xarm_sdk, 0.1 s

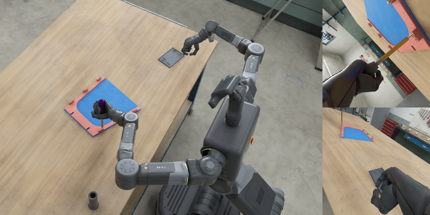R 440 -557 71, -8 24 -97, 89 45 4, 0, tips 18 36 106, 18 58 108, 6 43 74, -10 40 66, -21 39 60. L 676 151 174, 83 55 -9, -53 83 17, 0, tips 36 -63 103, 20 -36 71, 5 -35 71, -9 -30 66, -21 -29 65. Base. Camera 77 979 1631, 17 -57 -80, -89 -44 12
right.set_servo_cartesian([439.7, -557.2, 71.3, 177.5, -14.5, 117.6])
right.set_gripper_position(0)
right.move_thumb(17.6, 36.1, 106.4)
right.move_index(18.4, 57.9, 107.9)
right.move_middle(6.5, 43.4, 73.9)
right.move_ring(-10.0, 40.3, 66.2)
right.move_little(-21.2, 39.3, 59.7)
left.set_servo_cartesian([675.8, 150.9, 173.9, 119.2, 78.8, 152.1])
left.set_gripper_position(0)
left.move_thumb(35.6, -62.9, 103.4)
left.move_index(19.6, -35.8, 71.1)
left.move_middle(5.4, -34.5, 70.7)
left.move_ring(-9.0, -29.8, 66.4)
left.move_little(-21.1, -28.7, 65.2)
base.move(0.0, 0.0, 0.0)

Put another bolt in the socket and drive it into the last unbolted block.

right.move_index(18.1, 57.8, 107.6)
right.move_middle(6.4, 43.4, 74.0)
right.move_ring(-10.1, 39.6, 65.5)
right.move_little(-21.0, 39.3, 60.1)
left.set_servo_cartesian([675.9, 150.4, 170.7, 120.7, 78.6, 153.6])
left.move_thumb(34.3, -64.7, 101.9)
left.move_index(21.3, -43.2, 55.4)
left.move_middle(5.4, -44.6, 54.7)
left.move_ring(-10.6, -42.9, 53.4)
left.move_little(-22.0, -38.7, 48.2)
base.move(-0.1, 0.0, 0.0)
